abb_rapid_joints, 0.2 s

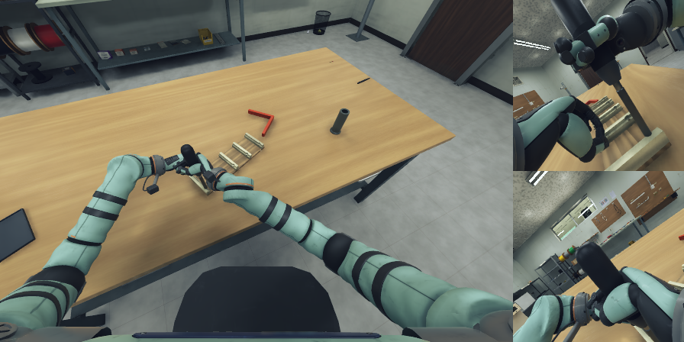R joints 37 0 -49 90 13 -25 109, 439 229 163, -7 99 -10, 100 7 -3, 0, tips 11 36 100, 17 32 101, 3 24 97. L joints 18 37 -7 96 104 -66 -20, 493 206 58, 9 -47 -88, -66 64 -40, 0, tips 15 -35 90, 16 -44 91, 5 -36 58. Torso joints 228. Base. Head 0 48. Camera 144 2 579, 55 0 -83, 0 -100 0
T_ROB_R: MoveAbsJ [36.7,0.5,-48.6,89.9,13.4,-25.4,108.8], vmax, fine, tool0;
T_ROB_R: g_MoveTo 0.0;
T_ROB_R: Set_thumb [11.4,36.4,99.9];
T_ROB_R: Set_index [17.4,32.1,101.1];
T_ROB_R: Set_middle [2.7,24.4,96.6];
T_ROB_L: MoveAbsJ [18.0,37.0,-6.7,96.4,103.7,-66.3,-20.3], vmax, fine, tool0;
T_ROB_L: g_MoveTo 0.0;
T_ROB_L: Set_thumb [14.7,-34.8,89.9];
T_ROB_L: Set_index [16.4,-44.0,91.2];
T_ROB_L: Set_middle [4.9,-36.4,57.7];
Set_torso [227.5];
Set_base [0.0,0.0,0.0];
Set_head [0.0,48.0];

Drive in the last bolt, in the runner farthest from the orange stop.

T_ROB_R: MoveAbsJ [36.5,0.4,-48.7,89.3,13.1,-24.4,108.7], vmax, fine, tool0;
T_ROB_R: Set_thumb [21.4,52.5,92.8];
T_ROB_R: Set_index [7.3,12.1,84.2];
T_ROB_R: Set_middle [2.3,22.4,94.9];
T_ROB_L: MoveAbsJ [18.0,36.9,-6.7,96.3,103.8,-66.3,-20.3], vmax, fine, tool0;
T_ROB_L: Set_thumb [15.4,-36.3,88.9];
T_ROB_L: Set_index [16.6,-42.1,90.1];
T_ROB_L: Set_middle [4.9,-36.4,57.6];
